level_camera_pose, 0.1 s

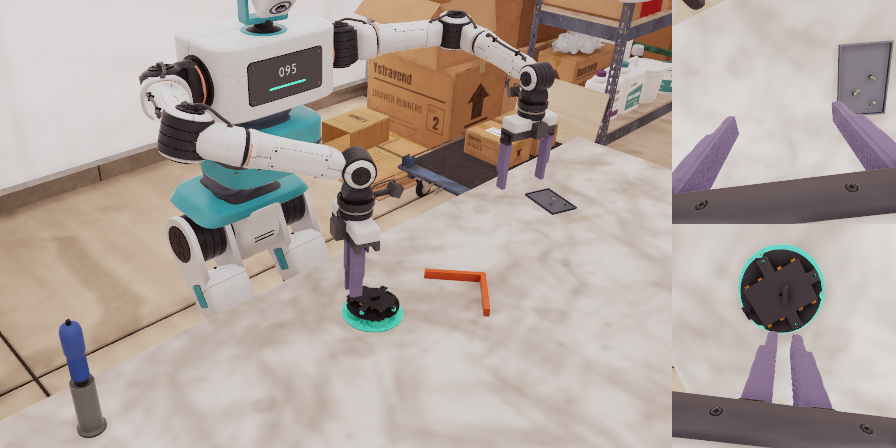R 42 825 1146, 0 100 1, 35 1 -94, 16. L 461 807 1579, 0 100 0, 88 0 47, 110. Base. Camera 911, 1 51 86, 100 -1 0
R511706537500600501535501406016 L615702645500600500588500547110 B500500500

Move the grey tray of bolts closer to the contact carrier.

L626703652501600500590500544110
